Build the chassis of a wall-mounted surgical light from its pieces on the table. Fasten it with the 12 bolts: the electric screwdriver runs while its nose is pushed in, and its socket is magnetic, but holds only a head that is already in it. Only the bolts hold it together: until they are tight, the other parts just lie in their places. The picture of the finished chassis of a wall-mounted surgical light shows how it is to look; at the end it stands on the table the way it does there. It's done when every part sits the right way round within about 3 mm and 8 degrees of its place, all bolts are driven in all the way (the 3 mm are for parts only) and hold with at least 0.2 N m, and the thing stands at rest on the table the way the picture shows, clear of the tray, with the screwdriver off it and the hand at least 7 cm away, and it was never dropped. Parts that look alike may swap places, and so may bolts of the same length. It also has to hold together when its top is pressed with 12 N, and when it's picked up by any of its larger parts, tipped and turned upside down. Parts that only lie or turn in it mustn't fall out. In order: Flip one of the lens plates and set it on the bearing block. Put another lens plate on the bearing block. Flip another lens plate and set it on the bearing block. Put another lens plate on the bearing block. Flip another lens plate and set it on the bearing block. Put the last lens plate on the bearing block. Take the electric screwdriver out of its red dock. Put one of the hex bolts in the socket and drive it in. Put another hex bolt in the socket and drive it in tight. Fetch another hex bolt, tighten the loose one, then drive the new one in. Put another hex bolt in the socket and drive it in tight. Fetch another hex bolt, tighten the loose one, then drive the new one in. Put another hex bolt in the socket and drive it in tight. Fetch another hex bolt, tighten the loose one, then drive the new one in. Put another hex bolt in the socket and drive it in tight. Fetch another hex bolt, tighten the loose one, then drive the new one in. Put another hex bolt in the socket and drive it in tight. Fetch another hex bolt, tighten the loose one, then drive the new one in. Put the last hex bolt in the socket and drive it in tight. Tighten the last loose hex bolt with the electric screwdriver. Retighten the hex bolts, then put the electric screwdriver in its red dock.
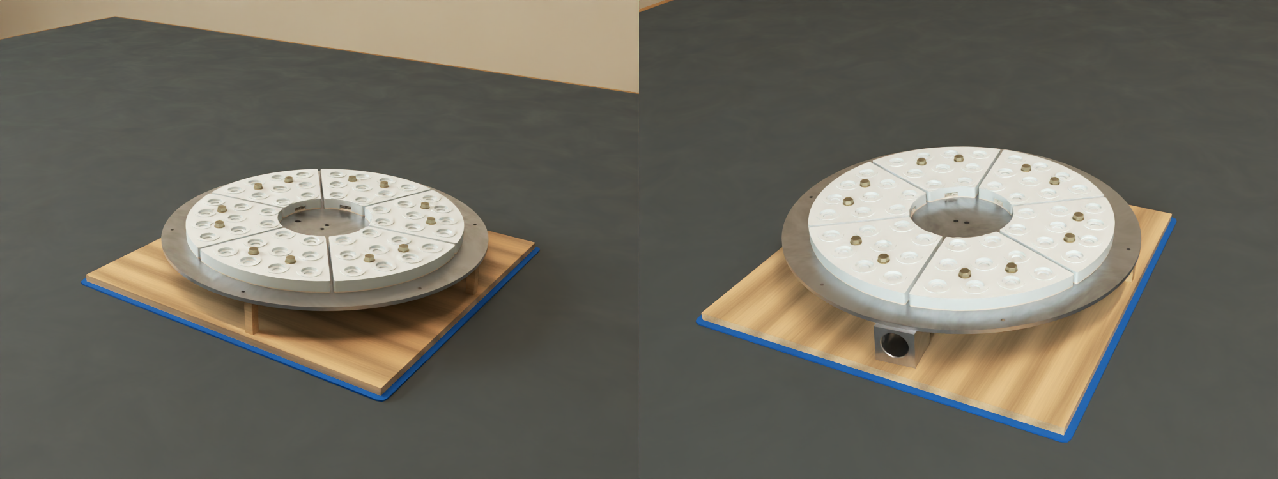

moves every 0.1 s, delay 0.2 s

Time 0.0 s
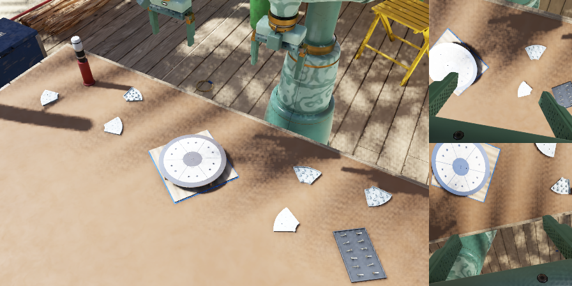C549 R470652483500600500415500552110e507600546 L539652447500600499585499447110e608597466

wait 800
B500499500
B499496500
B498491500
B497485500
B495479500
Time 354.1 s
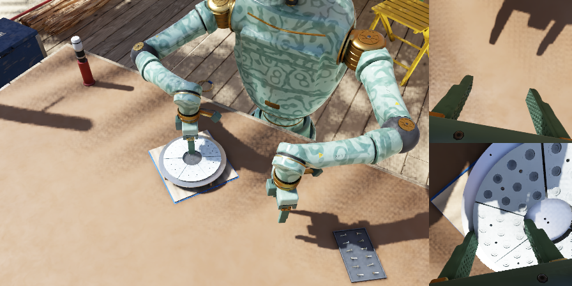C549 R481736457500600501505501400063e441690516 L545728389499600500504500400073e614673407

hold
R501499500
R501496500
R500492500
R496485501500502501500
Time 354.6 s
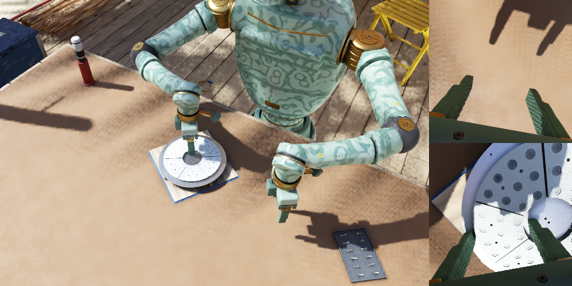C549 R481736457501600501505501400073e441690517 L545728389499600500504500400073e614673407

R490480503500504500500
R479478504500508500500
R469479506500511500483
R461482510500515500500e488487523
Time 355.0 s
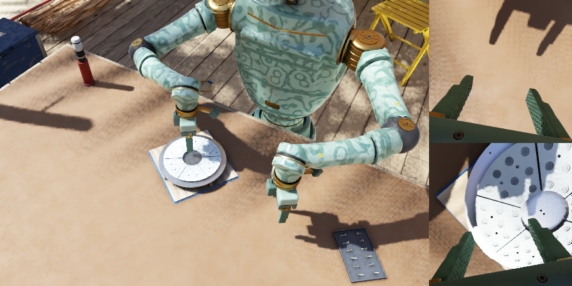C549 R479730457500600501503501400073e439685517 L545728389499600500504500400073e614673407

R455484514500517500500
R453486517501518501500
R453485520501519501500
R454485522500519501500
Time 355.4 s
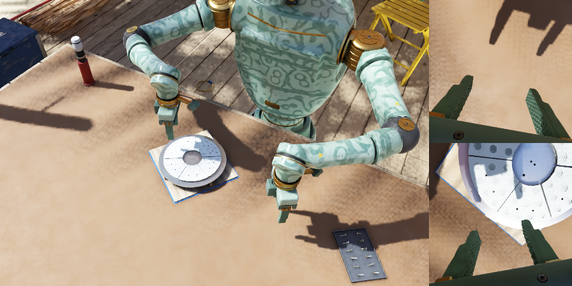C549 R463723461501600501482501402056e434679527 L545728389499600500504500400073e614673407

R455484525500519500500
R456484526500518500500
R455484527500519501500
R456485528500519501500
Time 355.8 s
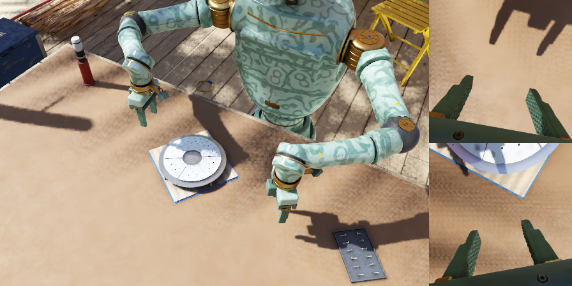C549 R444716471501600501456501410056e431673540 L545728389499600500504500400073e614673407

R456485529500519501500
R457485530500519500500
R457485530500519500500
R458485531501518501500
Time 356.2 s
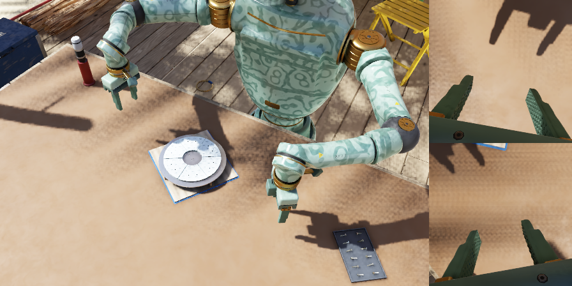C549 R426710482500600500434500425056e430669553 L545728389499600500504500400073e614673407

R459485532501518501500
R460485532500519501500
R460486532500519501500
R461485533500518501500
